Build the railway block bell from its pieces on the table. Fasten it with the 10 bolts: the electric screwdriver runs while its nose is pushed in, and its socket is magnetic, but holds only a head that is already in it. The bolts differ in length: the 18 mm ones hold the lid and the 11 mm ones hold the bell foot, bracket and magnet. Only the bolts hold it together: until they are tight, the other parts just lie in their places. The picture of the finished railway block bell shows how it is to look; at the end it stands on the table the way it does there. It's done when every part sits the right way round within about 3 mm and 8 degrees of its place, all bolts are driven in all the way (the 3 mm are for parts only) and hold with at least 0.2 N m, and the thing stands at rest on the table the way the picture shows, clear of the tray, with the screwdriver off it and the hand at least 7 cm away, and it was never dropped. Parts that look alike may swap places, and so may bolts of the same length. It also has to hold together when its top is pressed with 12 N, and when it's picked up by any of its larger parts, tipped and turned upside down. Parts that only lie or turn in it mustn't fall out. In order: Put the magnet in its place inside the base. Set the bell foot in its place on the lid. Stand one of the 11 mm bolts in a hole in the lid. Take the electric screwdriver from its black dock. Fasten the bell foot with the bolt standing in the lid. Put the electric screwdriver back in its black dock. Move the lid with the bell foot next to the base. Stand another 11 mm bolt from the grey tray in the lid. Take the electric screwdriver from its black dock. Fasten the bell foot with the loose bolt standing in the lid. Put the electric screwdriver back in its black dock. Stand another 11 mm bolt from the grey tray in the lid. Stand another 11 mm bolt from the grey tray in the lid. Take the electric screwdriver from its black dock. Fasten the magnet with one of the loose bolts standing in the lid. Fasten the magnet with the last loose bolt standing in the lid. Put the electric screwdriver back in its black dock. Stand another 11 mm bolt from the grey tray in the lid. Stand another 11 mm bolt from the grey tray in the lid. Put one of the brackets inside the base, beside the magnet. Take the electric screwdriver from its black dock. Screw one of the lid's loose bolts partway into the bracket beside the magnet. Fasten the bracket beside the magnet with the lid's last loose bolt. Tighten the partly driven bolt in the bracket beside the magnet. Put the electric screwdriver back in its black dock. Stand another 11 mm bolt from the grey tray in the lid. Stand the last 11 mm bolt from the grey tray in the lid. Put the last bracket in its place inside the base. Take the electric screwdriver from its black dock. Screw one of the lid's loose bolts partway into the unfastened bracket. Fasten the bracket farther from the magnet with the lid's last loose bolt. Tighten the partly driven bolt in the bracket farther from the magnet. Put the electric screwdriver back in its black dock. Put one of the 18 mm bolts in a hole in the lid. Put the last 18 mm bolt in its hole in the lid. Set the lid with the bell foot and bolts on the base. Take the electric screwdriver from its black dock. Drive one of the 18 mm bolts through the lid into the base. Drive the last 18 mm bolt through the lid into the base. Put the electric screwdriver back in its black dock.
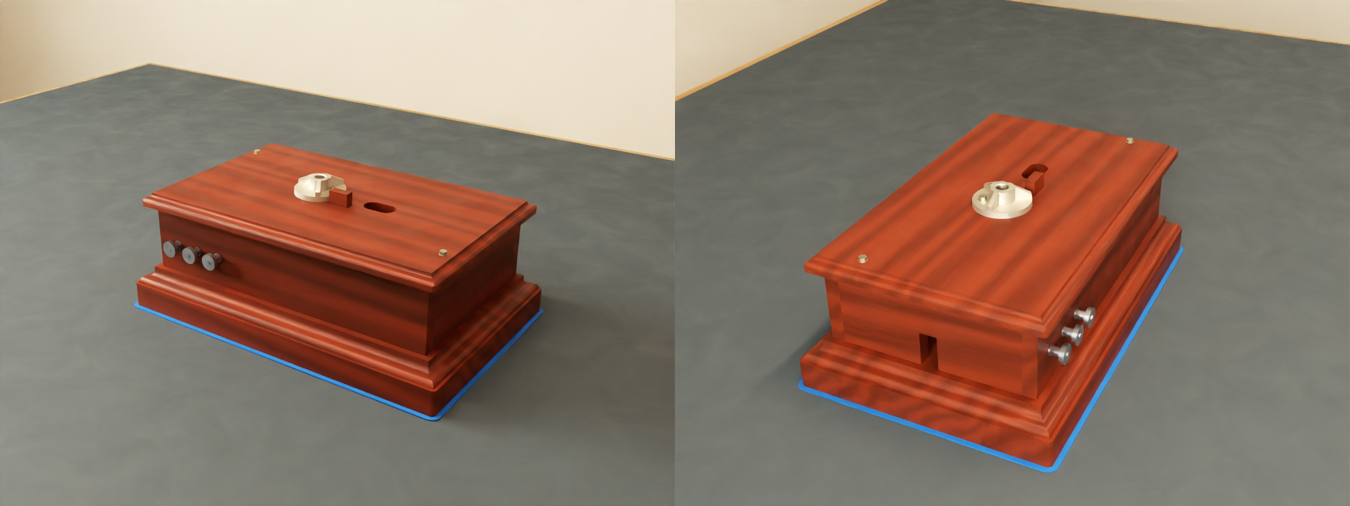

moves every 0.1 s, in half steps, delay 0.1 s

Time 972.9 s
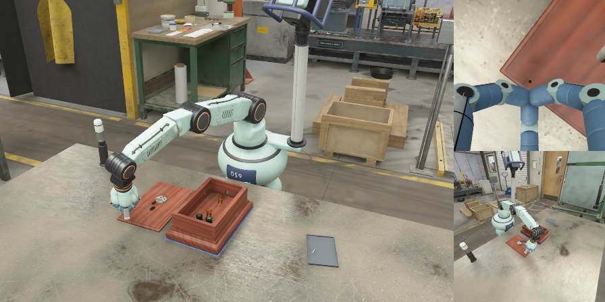C527 R414715552491594533596517478000t500493632i507504632m493504633e472641599

R498512510499498498500
R498512510
R498508505
hold
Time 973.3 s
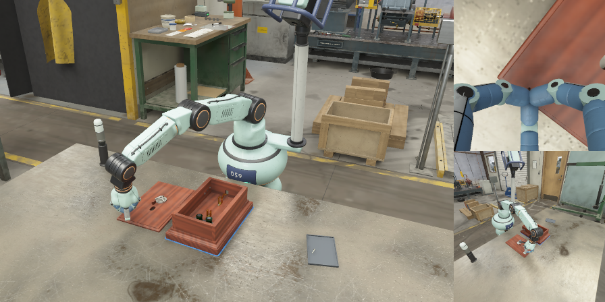C527 R413717554492594533596516478000t500493632i507504632m493504633e471639600

R500502500
hold
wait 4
R501500502
R501502502
